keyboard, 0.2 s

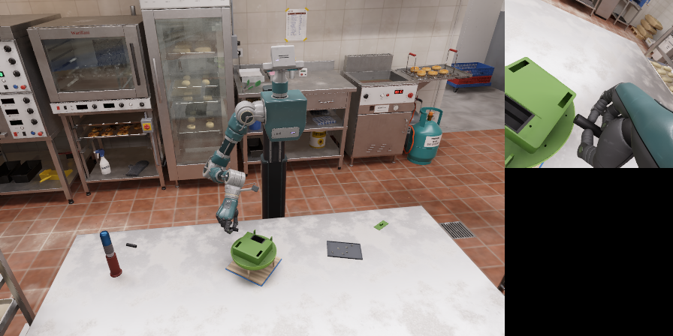R -102 933 1094, 8 99 -12, -42 -8 -91, 3, tips 18 34 106, 18 59 107, 7 45 63, -10 43 56, -22 41 51. Base. Camera 1069, -1 50 87, 100 2 0

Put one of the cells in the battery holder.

> d42 r1 s14 k1 e4 l1 x3
